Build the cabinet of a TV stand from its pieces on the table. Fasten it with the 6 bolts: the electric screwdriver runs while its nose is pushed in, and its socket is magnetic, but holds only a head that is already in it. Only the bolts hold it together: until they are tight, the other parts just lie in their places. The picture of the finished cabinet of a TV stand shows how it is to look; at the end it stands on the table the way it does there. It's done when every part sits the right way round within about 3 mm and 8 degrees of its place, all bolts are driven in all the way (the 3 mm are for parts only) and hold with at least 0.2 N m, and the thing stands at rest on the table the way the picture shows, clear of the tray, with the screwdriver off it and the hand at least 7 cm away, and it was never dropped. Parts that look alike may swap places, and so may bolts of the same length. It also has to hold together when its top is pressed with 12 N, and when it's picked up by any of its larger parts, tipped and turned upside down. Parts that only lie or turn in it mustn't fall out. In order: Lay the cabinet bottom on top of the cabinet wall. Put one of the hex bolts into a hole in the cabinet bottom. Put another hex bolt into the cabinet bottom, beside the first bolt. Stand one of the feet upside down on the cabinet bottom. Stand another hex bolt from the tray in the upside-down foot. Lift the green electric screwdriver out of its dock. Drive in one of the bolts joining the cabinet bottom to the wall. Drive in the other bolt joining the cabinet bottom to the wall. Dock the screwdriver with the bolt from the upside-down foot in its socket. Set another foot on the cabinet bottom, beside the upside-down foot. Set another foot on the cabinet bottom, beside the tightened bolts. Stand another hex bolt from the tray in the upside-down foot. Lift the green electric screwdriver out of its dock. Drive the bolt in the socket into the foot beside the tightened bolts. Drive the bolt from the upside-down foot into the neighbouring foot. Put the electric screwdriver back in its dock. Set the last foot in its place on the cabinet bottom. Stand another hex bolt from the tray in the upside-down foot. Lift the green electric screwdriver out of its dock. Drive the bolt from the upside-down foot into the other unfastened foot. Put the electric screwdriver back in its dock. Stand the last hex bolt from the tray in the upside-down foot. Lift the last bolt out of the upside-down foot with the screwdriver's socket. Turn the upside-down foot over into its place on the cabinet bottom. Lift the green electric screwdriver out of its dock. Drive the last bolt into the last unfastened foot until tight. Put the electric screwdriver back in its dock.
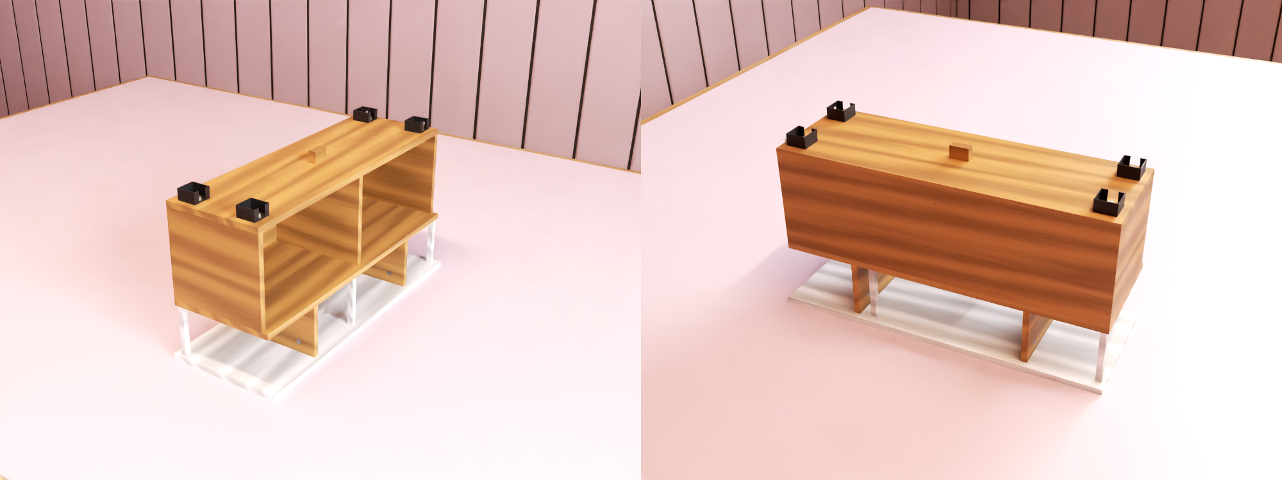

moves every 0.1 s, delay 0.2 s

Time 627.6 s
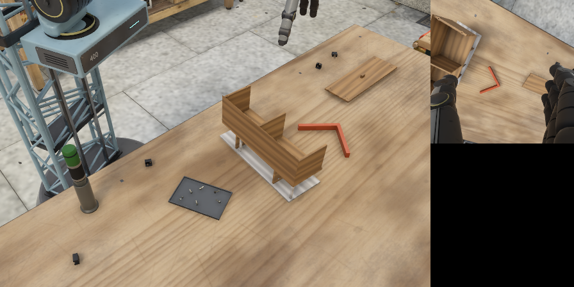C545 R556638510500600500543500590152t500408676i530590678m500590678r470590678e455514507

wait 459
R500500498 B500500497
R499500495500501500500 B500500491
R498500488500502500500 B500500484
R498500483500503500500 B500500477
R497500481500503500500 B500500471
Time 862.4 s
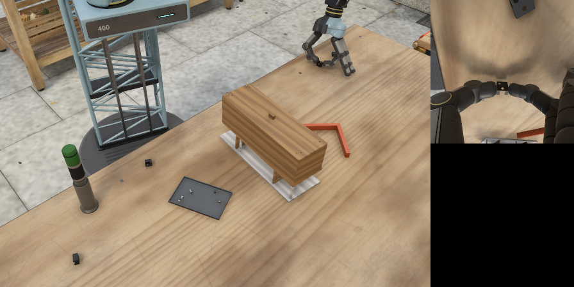C545 R600714572486595472582496443017t500480658i530614666m500519660r470616665e528568571

Rm500498499
hold
hold
Rr500500501
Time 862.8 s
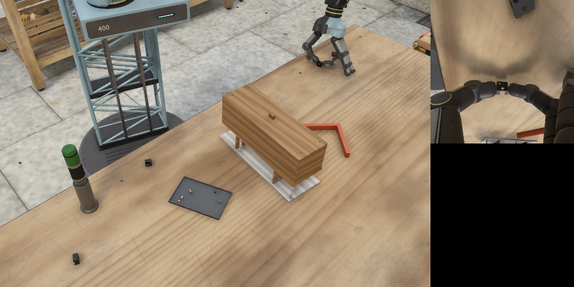C545 R600714572486595472582496443016t500480658i530614666m500519660r470615664e528568571

hold
hold
hold
hold
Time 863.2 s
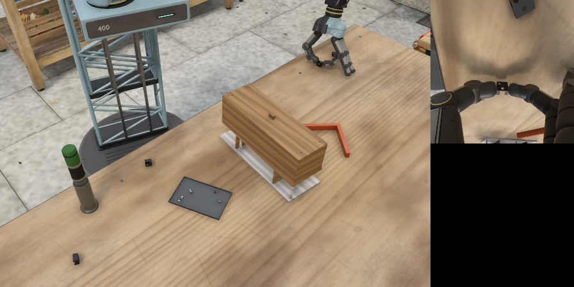C545 R600714572486595472582496443016t500480658i530614666m500519660r470615665e528568571

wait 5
R499497500
R499488499
R498477498501501500500
R497466496502502499500
R496458494504504498500
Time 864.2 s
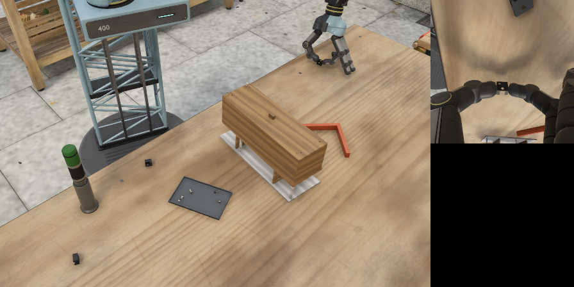C545 R599711572486595472582496443016t500480658i530614666m500519660r470615665e528566571

R494452492506506496500
R493451490508508494500
R493453490510511492500
R494454489511514491500
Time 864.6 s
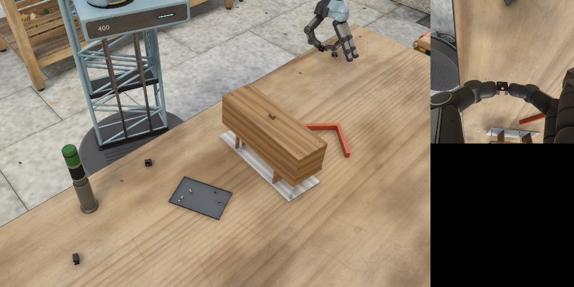C545 R597691569490598481577495437016t500480658i530614666m500519660r470615665e517549564

R493455486511515491500
R493456482511516490500
R494460476510518489500
R496465469510519489500
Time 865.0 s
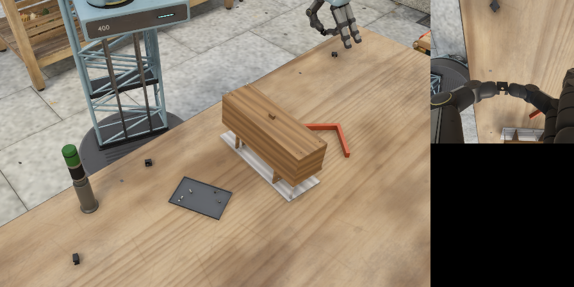C545 R595673565502600496562496422016t500480658i530614666m500519660r470615665e502533555

R496471464509519489500
R497478460507519488500
R497486458506519488500e473485480
R498492458505520488500
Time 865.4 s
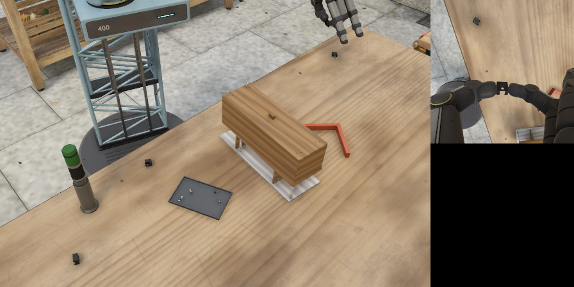C545 R594660551519598505538497408016t500480658i530614666m500519660r470615665e488523547

R498497456504520488500
R497499457503520488500
R494499457502521488500
R489499457501521488500
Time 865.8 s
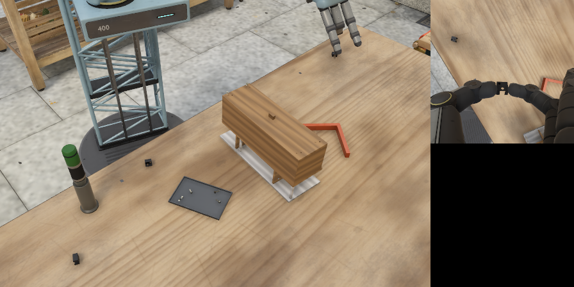C545 R593658536534594504514499401016t500480658i530614666m500519660r470615665e481520542

R483500460499521488500
R479501462498521489500
R476502467497520490500
R474501472496520490500
